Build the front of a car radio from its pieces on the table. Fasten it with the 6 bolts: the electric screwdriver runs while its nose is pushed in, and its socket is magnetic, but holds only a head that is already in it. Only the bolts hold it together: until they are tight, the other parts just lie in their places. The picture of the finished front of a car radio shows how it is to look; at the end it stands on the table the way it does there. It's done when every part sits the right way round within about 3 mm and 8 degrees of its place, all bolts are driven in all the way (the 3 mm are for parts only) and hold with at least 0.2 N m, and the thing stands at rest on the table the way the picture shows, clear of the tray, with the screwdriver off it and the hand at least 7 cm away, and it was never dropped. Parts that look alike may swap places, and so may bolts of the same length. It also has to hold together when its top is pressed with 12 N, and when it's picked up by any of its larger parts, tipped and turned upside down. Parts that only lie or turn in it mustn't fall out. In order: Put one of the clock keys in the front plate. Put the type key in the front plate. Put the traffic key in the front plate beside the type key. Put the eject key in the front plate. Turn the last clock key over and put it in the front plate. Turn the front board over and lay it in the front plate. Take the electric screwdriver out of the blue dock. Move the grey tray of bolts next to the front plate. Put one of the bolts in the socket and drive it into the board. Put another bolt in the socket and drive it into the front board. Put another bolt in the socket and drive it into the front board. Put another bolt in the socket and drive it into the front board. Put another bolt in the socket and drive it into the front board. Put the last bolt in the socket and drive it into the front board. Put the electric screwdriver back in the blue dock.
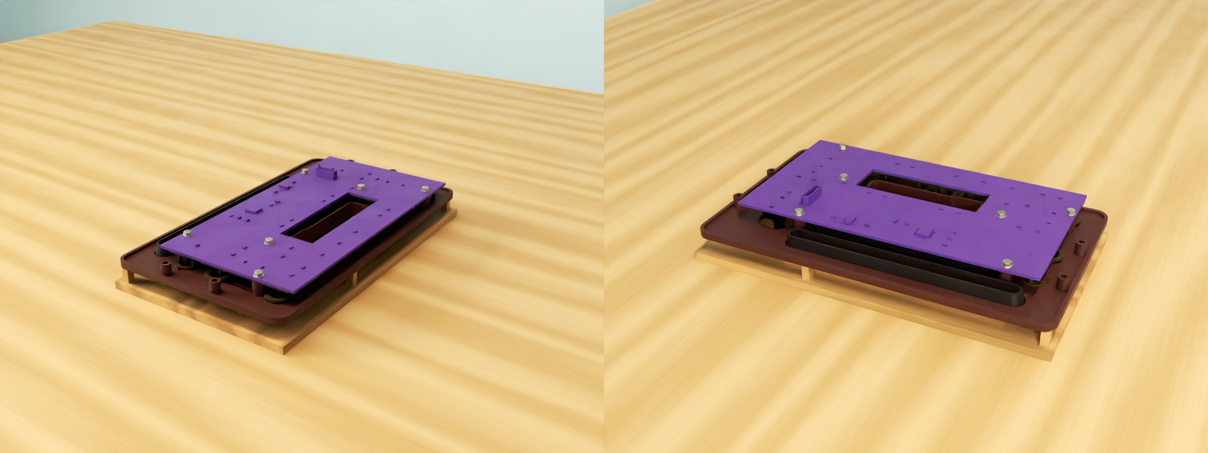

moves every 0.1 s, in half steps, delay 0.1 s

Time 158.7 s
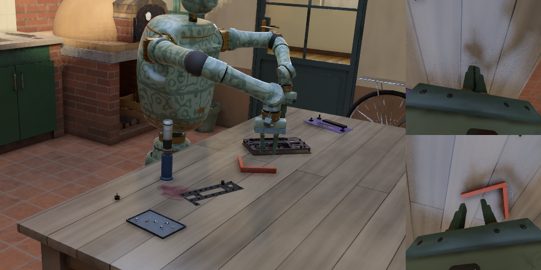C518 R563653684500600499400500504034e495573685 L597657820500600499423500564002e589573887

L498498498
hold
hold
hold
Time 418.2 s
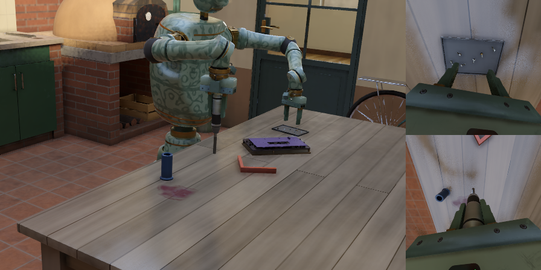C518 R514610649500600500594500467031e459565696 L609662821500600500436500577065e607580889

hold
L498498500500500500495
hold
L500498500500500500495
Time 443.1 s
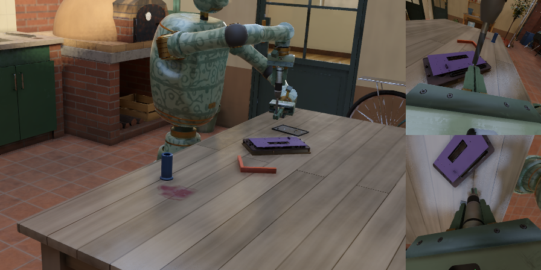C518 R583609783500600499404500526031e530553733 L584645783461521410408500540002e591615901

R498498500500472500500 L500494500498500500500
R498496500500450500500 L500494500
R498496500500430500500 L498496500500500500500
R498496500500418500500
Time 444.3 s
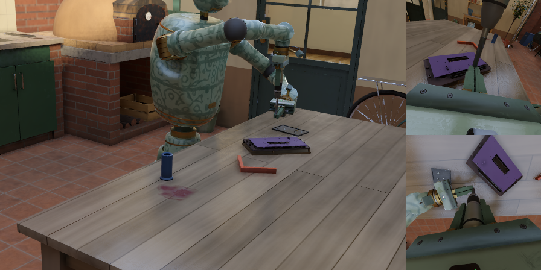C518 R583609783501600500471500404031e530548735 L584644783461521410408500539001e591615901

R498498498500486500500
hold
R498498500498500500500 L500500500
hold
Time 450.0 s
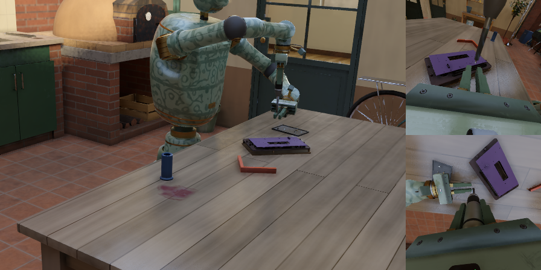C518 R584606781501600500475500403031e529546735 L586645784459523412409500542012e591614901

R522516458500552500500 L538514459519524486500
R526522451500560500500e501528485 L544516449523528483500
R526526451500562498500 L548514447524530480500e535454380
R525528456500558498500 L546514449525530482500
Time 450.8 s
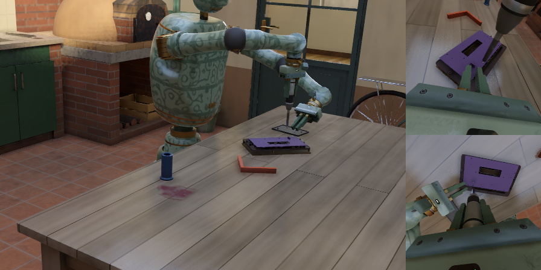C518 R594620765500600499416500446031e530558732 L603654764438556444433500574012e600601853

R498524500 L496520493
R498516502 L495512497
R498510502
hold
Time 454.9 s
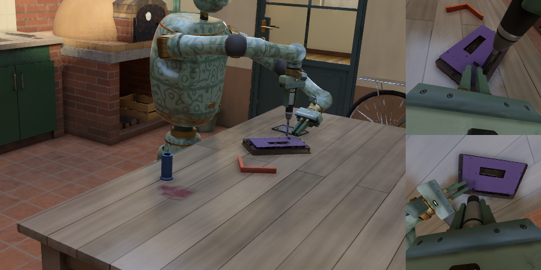C518 R594628765500600499416500446031e531562731 L603657763439557446433500575012e598602850

hold
R500500502
R500500502
hold
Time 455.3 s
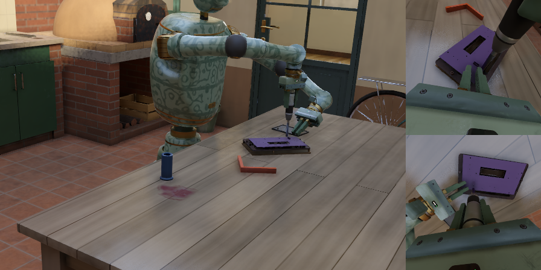C518 R594629765500600499416500446031e531563731 L603657763439557446433500575012e598602850

R498498500
hold
hold
hold
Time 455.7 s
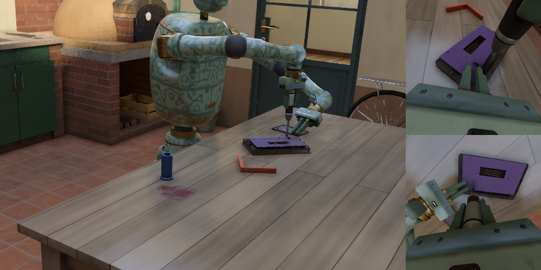C518 R594629765500600499416500446031e531563731 L603657763439557446433500575012e598602850

R500500500
R500506500
R500508500
R500508500
R498508500
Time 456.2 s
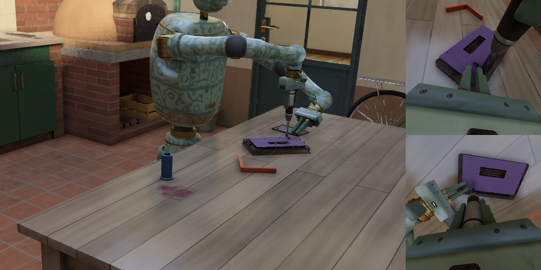C518 R594629765500600499416500446031e531563732 L602657763439557445433500575012e598602850

R498508502
R498508500
hold
hold
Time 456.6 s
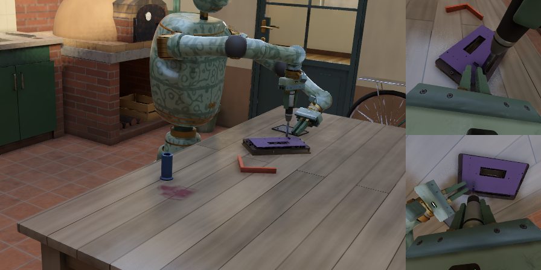C518 R594630765501600499416500446031e531563732 L602657763439557445433500575012e598602850

R500508500
hold
R500508500
R500508500
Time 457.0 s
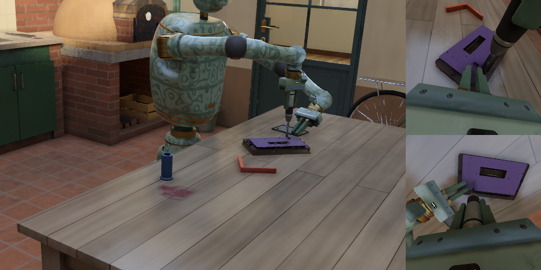C518 R594630765500600499416500446031e531564732 L602657763439557445433500575012e598602850

hold
R498508502
hold
R498508500
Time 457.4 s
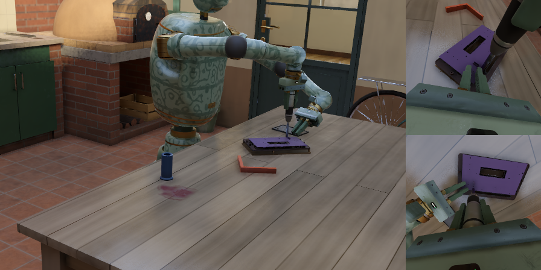C518 R594630765500600499416500446031e532564732 L602657763439557446433500575012e598602850

hold
R500510500
hold
hold
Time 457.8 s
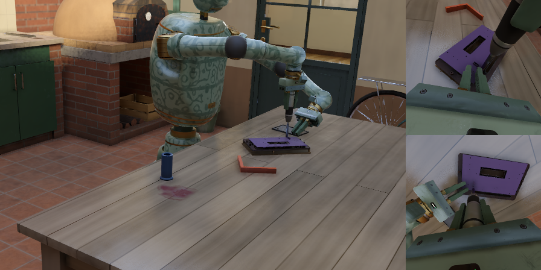C518 R594630765500600499416500446031e531564732 L602657763439557445433500575012e598602850

hold
hold
hold
hold
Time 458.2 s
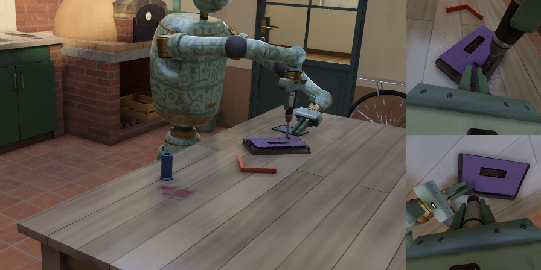C518 R594630765500600499416500446031e532564732 L602657763439557445433500575012e598602850

hold
R498510500
hold
hold
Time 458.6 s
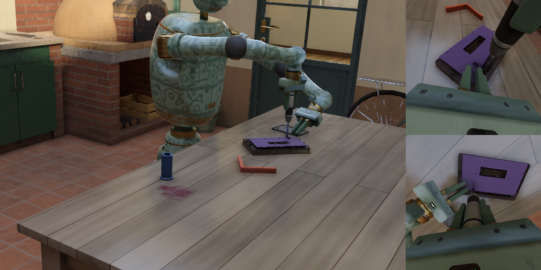C518 R594631765501600499416500446031e531564732 L602657763439557445433500575012e598602850

R500508500500502500500
hold
hold
R498510500
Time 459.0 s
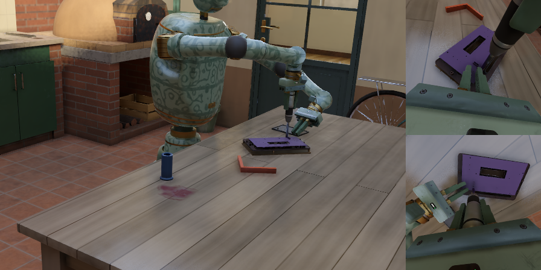C518 R594631765500600499415500447031e532564732 L602657763439557445433500575012e598602850

hold
hold
R500510500
Re502472510
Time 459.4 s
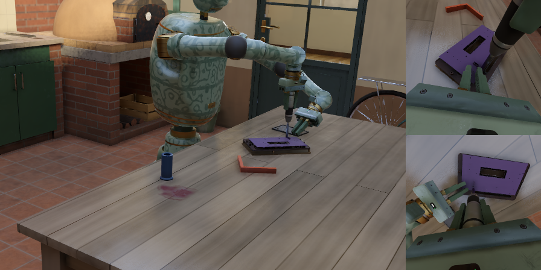C518 R594631765500600499415500447031e532564732 L602657763439557445433500575012e598602850

hold
hold
hold
hold
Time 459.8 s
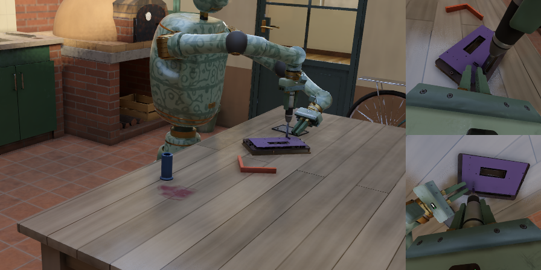C518 R594631765500600499415500447031e532560733 L602657763439557445433500575012e599602850

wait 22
L500502500
L500504500
L500508500
R500508500 L500512500
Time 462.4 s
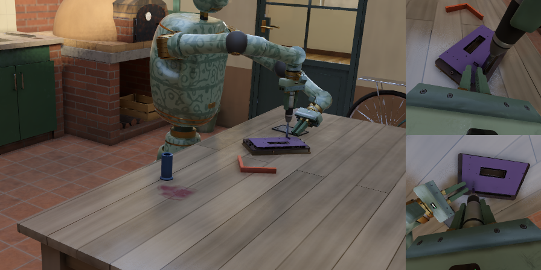C518 R594631765500600499415500447031e532560733 L602658763439557445433500575012e598602850

R500504500 L500514500
R500498500 L498512500
R498492500 L500508500
R498490500 L500504500
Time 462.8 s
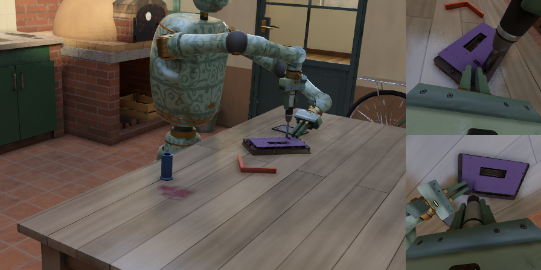C518 R594630765500600499415500447031e532559733 L602660763439557445434500575012e597603849

R500486500
R500478500 L498504502
R498474500
R498468500 L501500504
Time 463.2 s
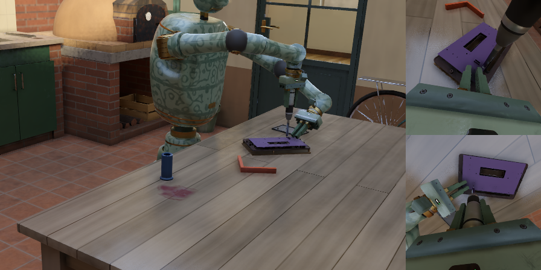C518 R594627765501600499416500447031e531558733 L602660763438557445433500575012e597603849

R498464500 L506490507
R498470500 L512476510
R498480500 L517462515
L525450521
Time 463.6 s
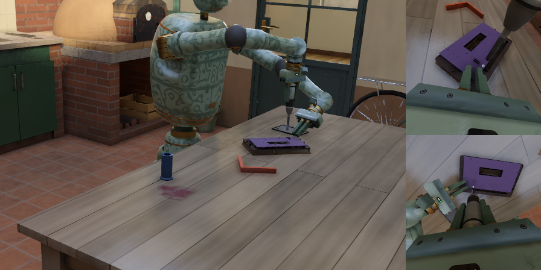C518 R594620765501600499415500447031e530554733 L604657765439557446433500575012e600601852

L528448535503500497500
L522460555513496493500
L510478574525492484512
L493498592538488475500
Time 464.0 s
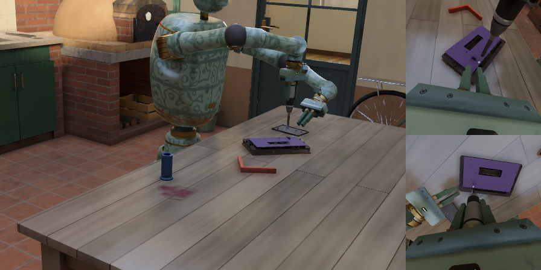C518 R594620765500600499415500447031e530554733 L610647774443564448431498573012e606593865

L483512602545484470500
L483516608548482467500
L483516610548482465500
L485514612547480461500
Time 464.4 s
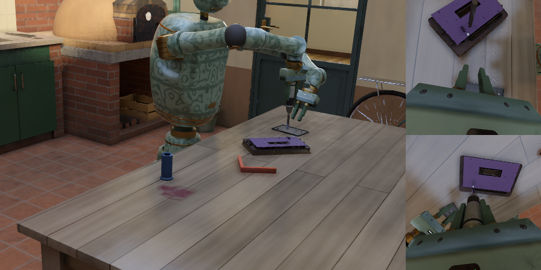C518 R594620765500600499415500447031e530554733 L607649793463586465423492563024e608583880

L488514605543480462500
L488516595537480465500
L490526576529484473500
L495538542517492484500
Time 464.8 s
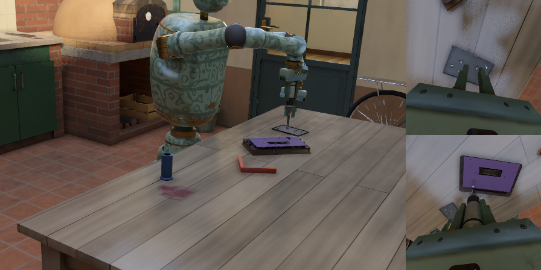C518 R594620765500600499415500447031e530554733 L603653816492599491412497548024e608573889

L496540517508498492500
L497530505
L498516500502500500500
R498496502
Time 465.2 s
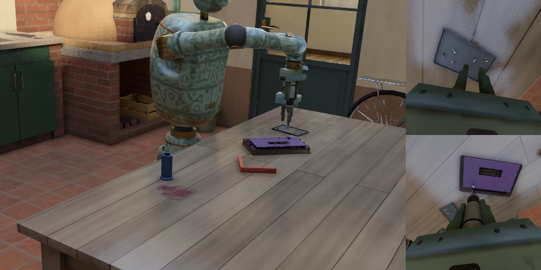C518 R594620765500600499415500447031e530554733 L603661822500600499411500545024e608575888

L498500500
hold
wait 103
L498500500500500500486
L498506500
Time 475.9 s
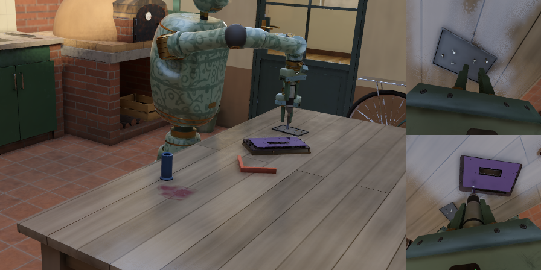C518 R594620765500600499415500447031e530554733 L602662822500600499411500545018e608576888

L500516502
L500526502
L500530502
L498526502
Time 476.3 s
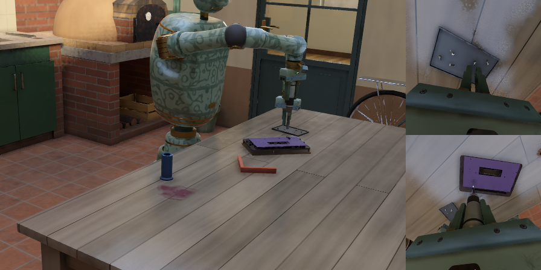C518 R594620765500600499415500447031e530554733 L603667822500600499410500545009e608579887

L496516501
L496510501
L498504502500498498500
L500502502
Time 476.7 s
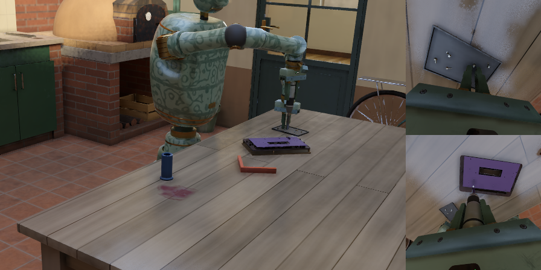C518 R594620765501600499415500447031e530553733 L602670822500600499410500544009e608580886

L500500502500500500500
L500500500
hold
hold
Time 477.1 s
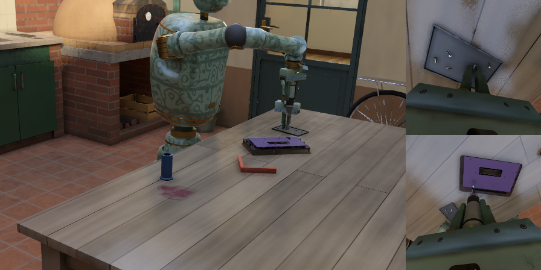C518 R594620765500600499415500447031e530554733 L603670822500600499410500544009e608581886

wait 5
L498498500500500500491
hold
hold
hold
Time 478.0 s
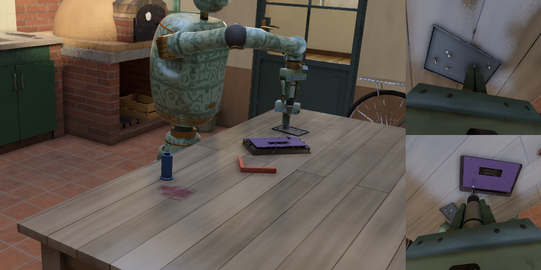C518 R594620765500600499415500447031e530554733 L602670822500600499410500544002e608581886

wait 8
R498496500
R498490502500502500500 L498496500
R497484505500506500500 L498490500
R492478512500514500500 L500476500
R488472519500524500500 L499462496498500500500
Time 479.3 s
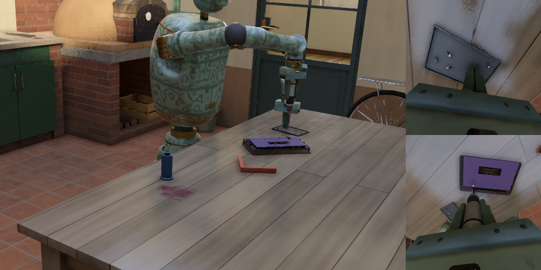C518 R594618766500600499413500452031e530552733 L603668822500600499410500544002e608579887

R482468529500538500500 L494454489491500504500
R477470538500550500500 L488450482482500510500
R474476542500558500500 L481456471468498515500
R472482543500560500500 L479464460457498520500
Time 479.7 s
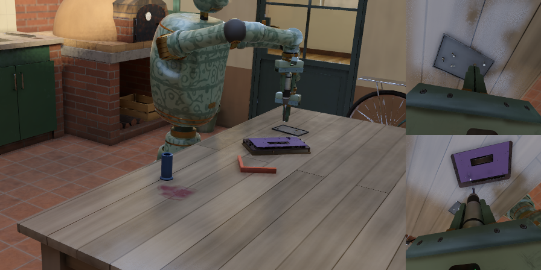C518 R589612774500600499401500486031e529548734 L600658818494599485410501543002e607577894

R472484541500556500500 L473474451448498526500e483524555
R475486536500546500500 L470480445441498529500
R482488529500534500500 L470482445437498530500
R488490521500522500500 L470480447435498530500
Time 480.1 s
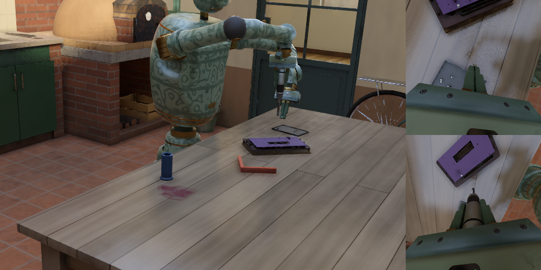C518 R584609782500600499402501522031e529546735 L594652806475581446409501542002e602584904

R493492514500512500500 L471478449435498530500
L472478449438496528500
R497496503 L475482450444496526500
L475486452452498523500
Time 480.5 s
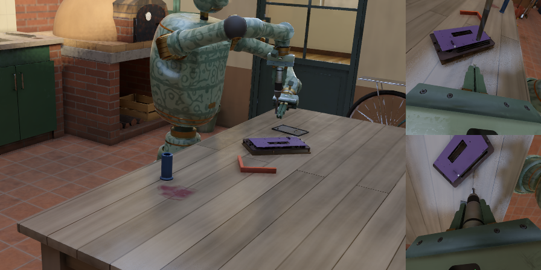C518 R583609783500600499404500527031e529546736 L589648795463543418409500541002e596600908

L478492456463498516500
L481498461474496512500
L485504468485498507500
L487506478
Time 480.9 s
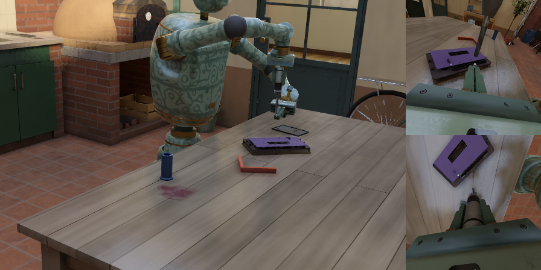C518 R583608783500600499404500527031e529546736 L585647787461522410408500540002e591612904

L491504488
L495502495
L498500498
hold
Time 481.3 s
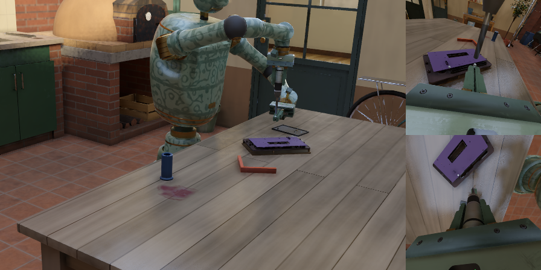C518 R583609783500600499404500527031e529546736 L584648785461521410408500540002e591615902

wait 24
L498498498
L497496497
L497492497
L499488496
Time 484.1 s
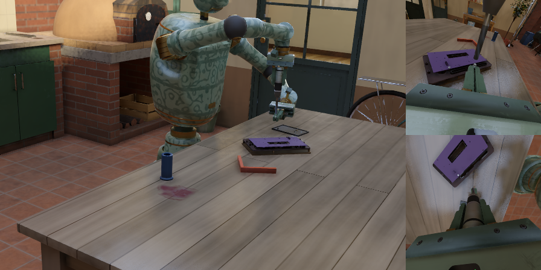C518 R583609783500600499404500527031e529546736 L584647784461521410408500540002e591615901

L499486494
L497488497
R498498500500494500500
R498498500500478500500 L498494500
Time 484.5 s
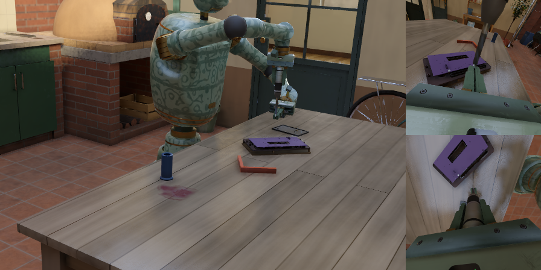C518 R583609783500600499403500525031e529546736 L584645783461521410408500540002e592614901

R498496500500458500500
R500496500500436500500
R500498500500422500500 L500496500
R500498500500416500500
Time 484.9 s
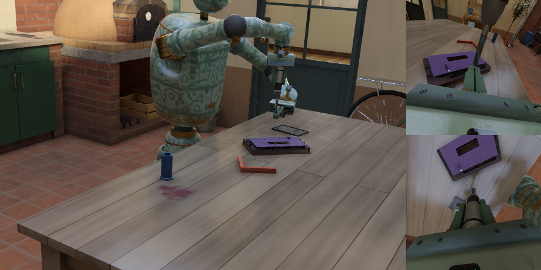C518 R583608783500600499401500487031e529545736 L583645783461521410408500540002e592614901

R498498500500414500500
R498498500500414500500
R498498500500414500500 L498496498498500500500
R498500500500414500500
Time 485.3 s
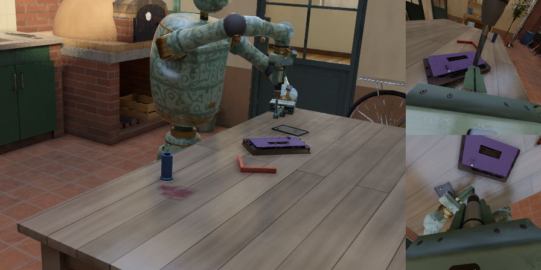C518 R583608783501600499436500424031e529544737 L584644783461521410408500540002e592614901

R498498500502420500500
R498498500502436500500
R498498500500458500500 L498498500502500500500
R498498502500478500500
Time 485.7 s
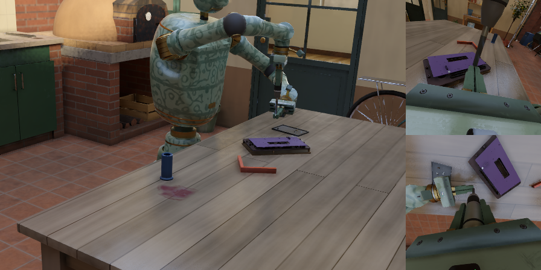C518 R583609783501600499479500402031e529543736 L583644783461521410408500540001e592613901

L500498502498500500500
L498500500
L498500500500500500500
L498500500
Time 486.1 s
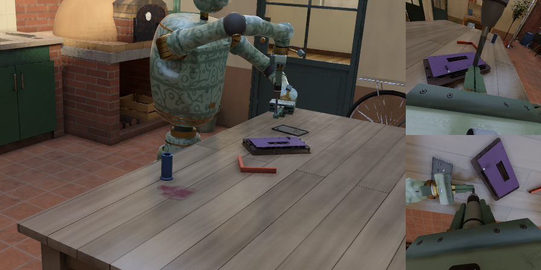C518 R583609783501600499482500402031e529543737 L583644783461520410408500540001e592614901

hold
hold
R498496500
hold
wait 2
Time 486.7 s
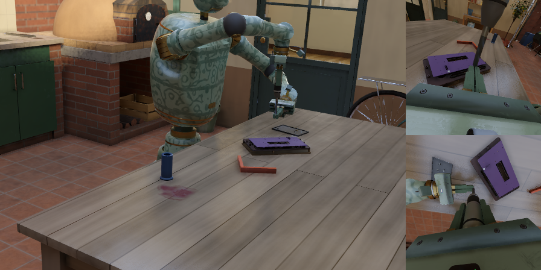C518 R583609783501600500482500402031e529543736 L583645783461521410408500540001e592614901

hold
hold
hold
hold
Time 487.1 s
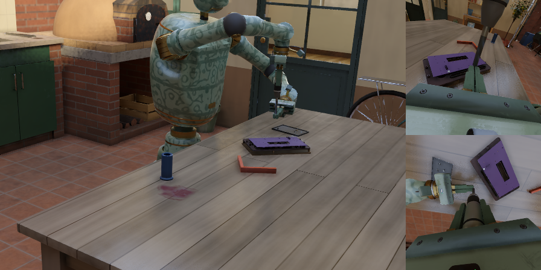C518 R583609783501600500482500402031e529543736 L583645783461521410408500540001e592614901

hold
hold
hold
hold
hold
